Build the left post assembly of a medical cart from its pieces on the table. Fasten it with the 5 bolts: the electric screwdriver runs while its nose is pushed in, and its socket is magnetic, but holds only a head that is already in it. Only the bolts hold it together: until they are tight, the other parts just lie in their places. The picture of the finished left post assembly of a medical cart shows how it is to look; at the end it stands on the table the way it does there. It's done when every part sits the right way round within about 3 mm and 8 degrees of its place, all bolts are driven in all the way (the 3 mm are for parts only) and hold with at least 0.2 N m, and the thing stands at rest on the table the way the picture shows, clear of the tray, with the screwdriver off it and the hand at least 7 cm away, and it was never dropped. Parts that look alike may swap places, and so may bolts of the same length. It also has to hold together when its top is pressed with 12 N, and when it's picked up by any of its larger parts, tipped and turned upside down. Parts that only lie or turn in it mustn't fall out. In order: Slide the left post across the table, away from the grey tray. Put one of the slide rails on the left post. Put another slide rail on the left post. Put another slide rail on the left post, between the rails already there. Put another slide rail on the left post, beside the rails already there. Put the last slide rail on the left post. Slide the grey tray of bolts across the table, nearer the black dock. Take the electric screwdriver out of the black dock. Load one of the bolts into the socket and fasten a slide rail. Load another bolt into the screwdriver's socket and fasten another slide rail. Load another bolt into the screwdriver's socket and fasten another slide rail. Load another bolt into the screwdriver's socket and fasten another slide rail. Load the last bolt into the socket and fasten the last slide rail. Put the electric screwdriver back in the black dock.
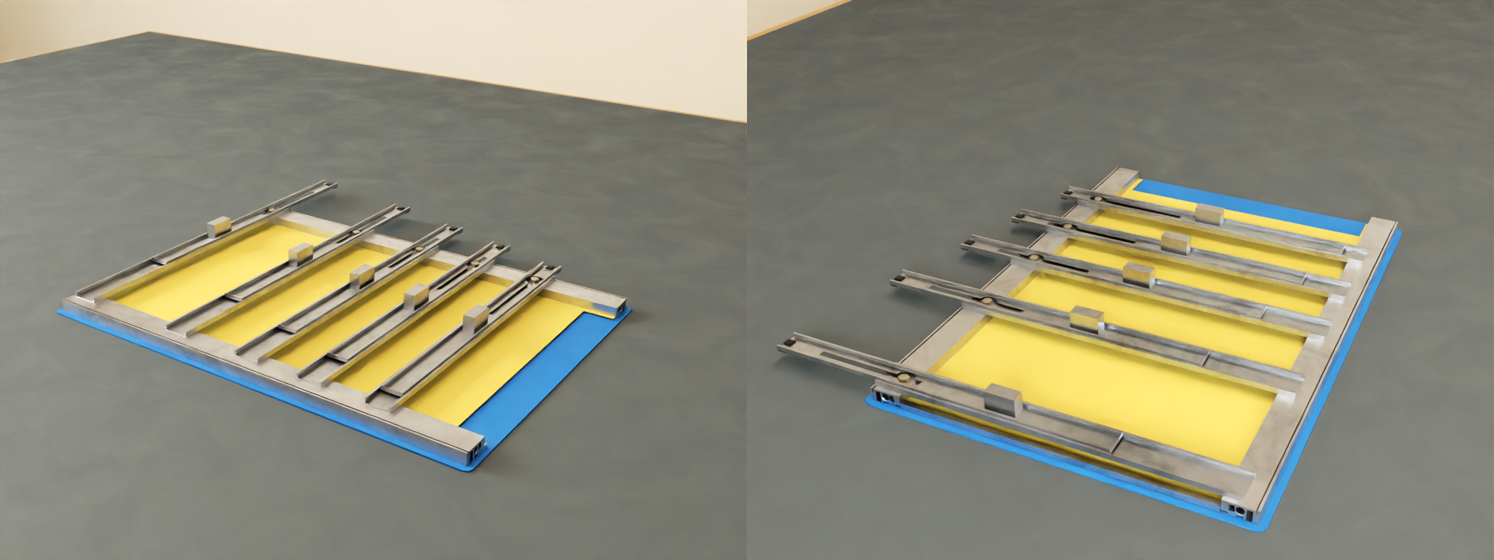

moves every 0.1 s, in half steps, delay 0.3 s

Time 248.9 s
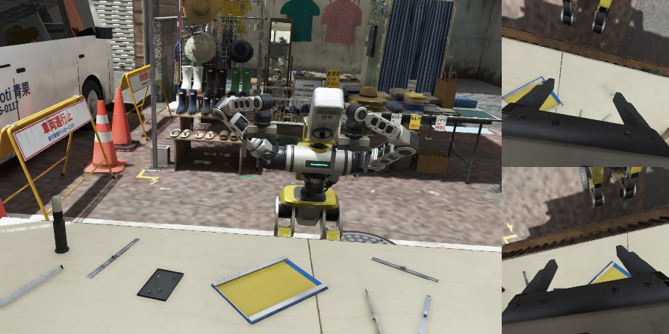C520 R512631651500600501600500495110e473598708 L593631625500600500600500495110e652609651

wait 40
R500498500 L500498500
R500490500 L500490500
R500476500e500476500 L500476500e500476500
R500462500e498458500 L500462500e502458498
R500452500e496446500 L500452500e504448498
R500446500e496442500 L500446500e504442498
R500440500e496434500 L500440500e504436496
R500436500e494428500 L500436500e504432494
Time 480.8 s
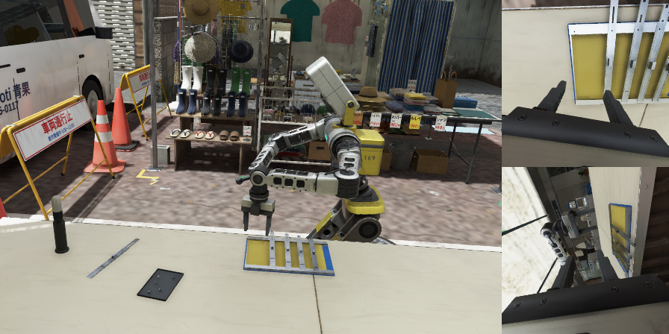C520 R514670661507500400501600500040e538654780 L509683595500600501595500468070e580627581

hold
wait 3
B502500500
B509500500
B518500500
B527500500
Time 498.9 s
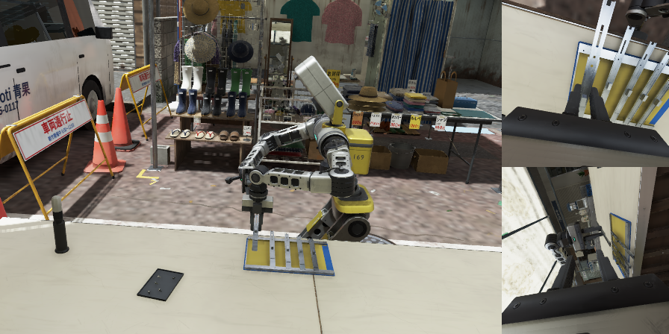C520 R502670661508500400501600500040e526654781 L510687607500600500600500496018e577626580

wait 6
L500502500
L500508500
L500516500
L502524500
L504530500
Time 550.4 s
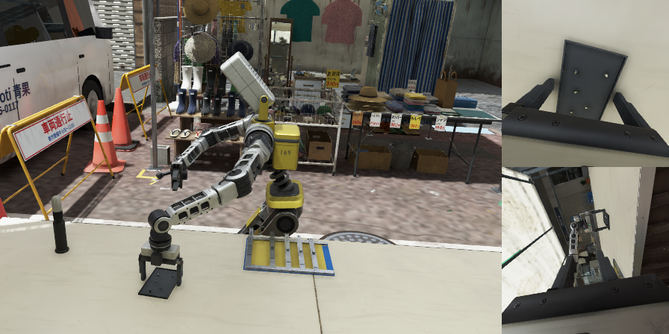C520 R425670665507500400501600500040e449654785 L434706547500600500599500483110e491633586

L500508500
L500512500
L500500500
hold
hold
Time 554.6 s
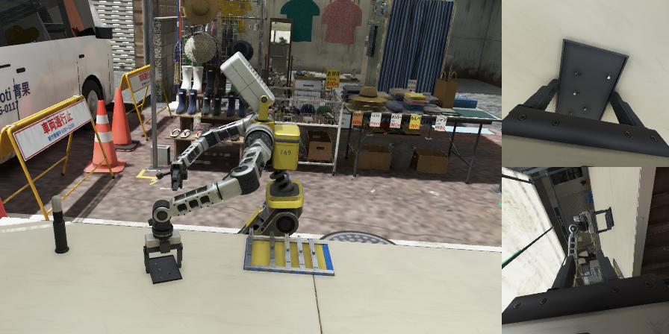C520 R425670665507500400501600500040e449654785 L431707570501600499589500546095e498628584

L490498554502464500500
L490498552502464502500
L492498552502464500500
L490500552500464502500
L490500554502464502500
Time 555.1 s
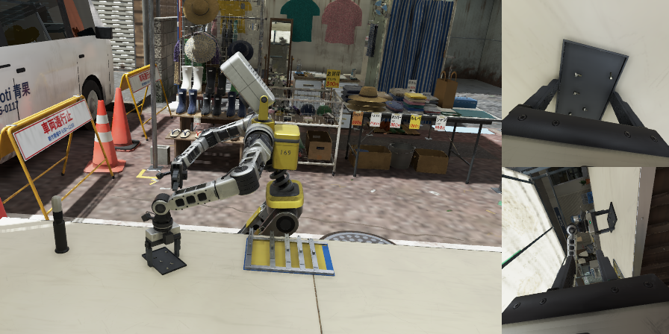C520 R425670665507500400501600500040e449654785 L429707583501600500569499573096e497629585

L488500552502464502500
L490500552500464502500
L492498552500464500500
L494498550500464500500
L494498552502464500500
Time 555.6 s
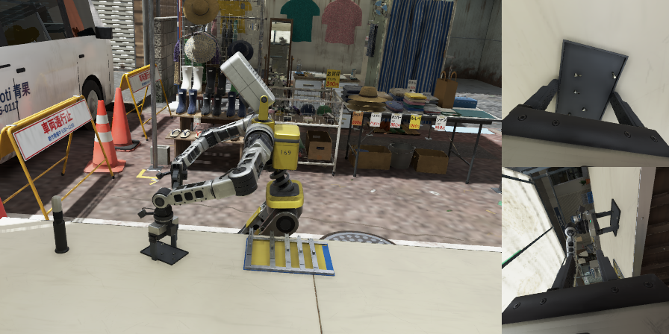C520 R425670665507500400501600500040e449654785 L427707596500600500541500591096e495631585

L494498550502470500500
L496500544502474500500
L497500534502480500500
L497500522502486500500
L498500512500492500500
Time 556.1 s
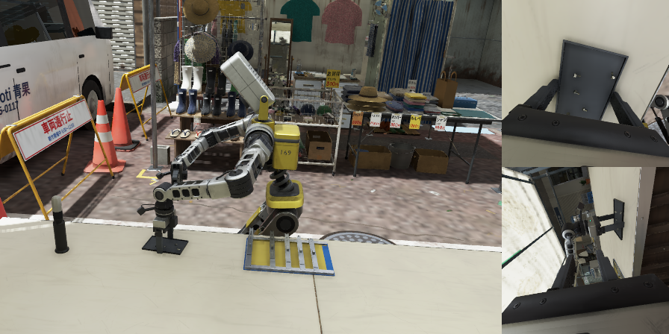C520 R425670665507500400501600500040e449654785 L425707608500600500511500599096e492634586

hold
hold
hold
hold
L500500502502502500514
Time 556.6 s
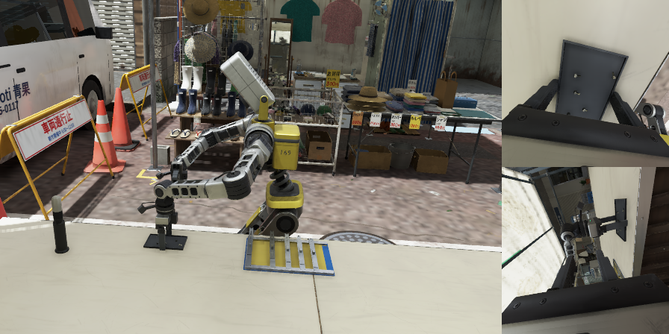C520 R425670665507500400501600500040e449654785 L425707611500600500504500600096e491634586

hold
hold
L500500498500500500500
hold
hold
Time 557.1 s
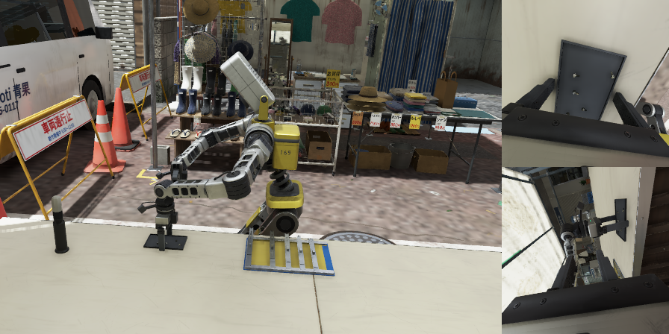C520 R425670666507500400501600500040e449654785 L425707611500600501505499600110e491634586

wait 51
R500496500 L500496500
R500484500 L500484500e498480500
R500468500e500468500 L500468500e498462500
R500456500e500454500 L500456500e498452500
R500448500e500446500 L500448500e500446500
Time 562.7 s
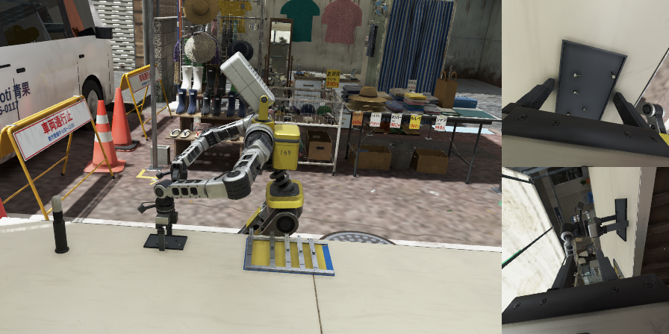C520 R425668665507500400501600500040e449653785 L425706611500600501505499600110e491633586

R500442500e502440500 L500442500e500440500
R502442500e504440498 L500440500e500440500
R502446500e506444498 L500446500e500446502
R500456500e508452496 L500456500e500456502
R500470500e508466496 L500470500e502468502
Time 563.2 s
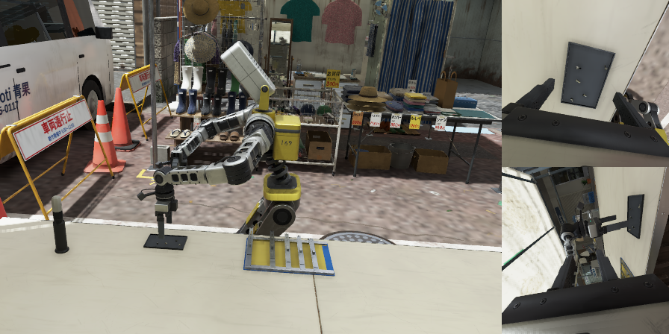C520 R425652665507500400501600500040e448639785 L425689611500600501505499600110e490618586

R500486500 L500486500
hold
L500500500
hold
hold
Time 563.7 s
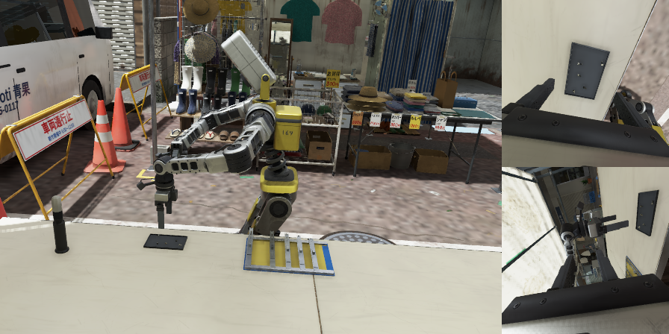C520 R425647665507500400501600500040e449632785 L425684611500600501505499600110e490611586

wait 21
L498498498500502500468
L494490492500506500500
L488480486500512500468
L479464475500520500500
L471450467500528500500
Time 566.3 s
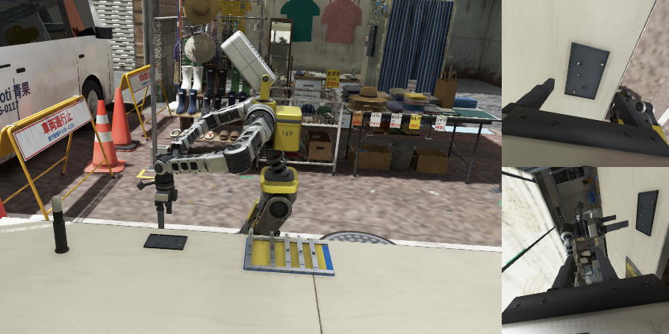C520 R425647665507500400501600500040e448632785 L425684611500600501506499600086e490611586

L463438461500536500500
L458432454500540500500
L454428452500542500500
L454426452500542500500
L454426450498542500500
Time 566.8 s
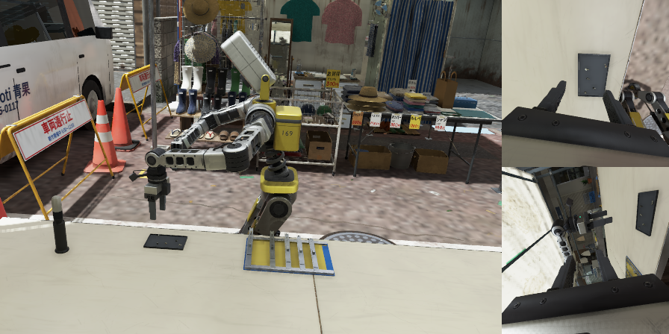C520 R425647665507500400501600500040e448632785 L416669601500600501534499594070e487610587

L454428448498540500500
L460434455500536500500
L467446463500530500500
L477462473498520502500
L487478484498512502500
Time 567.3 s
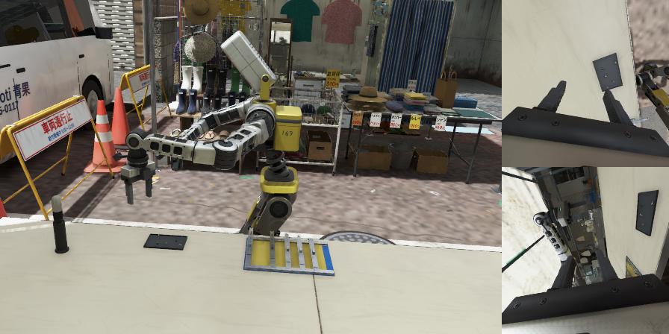C520 R425647665507500400501600500040e448632785 L404649588500600501566499575070e475608592

L494492492498506500500
hold
hold
L500500500
hold
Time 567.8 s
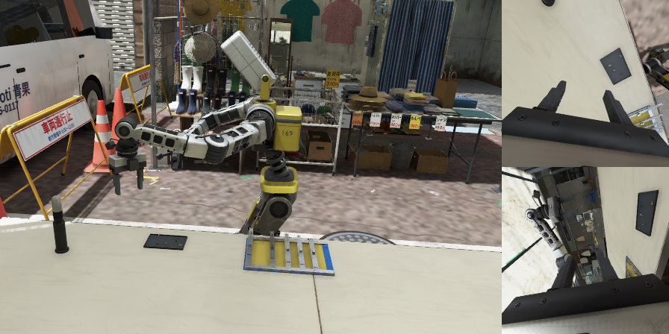C520 R425647666507500400501600500040e448632785 L401644584500600501574500567070e470606595

hold
B504500500
B515500500
B528500500
B540500500
B550500500
